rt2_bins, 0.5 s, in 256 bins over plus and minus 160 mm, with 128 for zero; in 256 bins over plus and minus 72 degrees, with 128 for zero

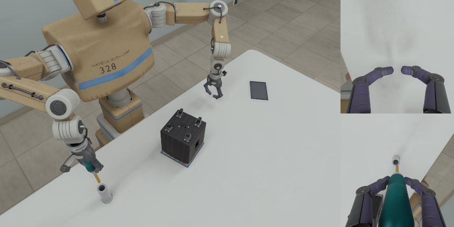R 406 -351 258, -1 2 -100, -93 -36 0, 25, tips 0 -22 146, 0 20 146. L 331 402 40, 0 0 -100, 100 0 0, 14, tips 0 16 130, 0 -15 131. Base. Camera 915 -417 1038, -49 42 -76, 67 74 -2

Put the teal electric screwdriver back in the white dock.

0 128 128 120 128 128 128 234 128 128 128 128 128 128 128 128 128 128 128 128 226 128 128 128 128 128 128 128 128 128
